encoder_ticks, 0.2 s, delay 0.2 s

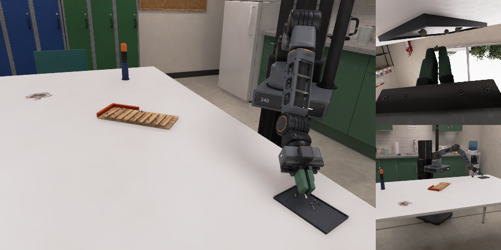R joints -14 62 84 153 28 16, 698 202 48, 77 41 -50, -48 88 -1, 6. Torso joints 480. Base. Camera 1357 215 469, -80 -43 -41, -49 87 3
1887,2750,3009,3794,2366,2228,6,480,0,0,2048

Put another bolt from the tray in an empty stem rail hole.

1969,2685,3104,3573,2420,2209,0,480,0,0,2048
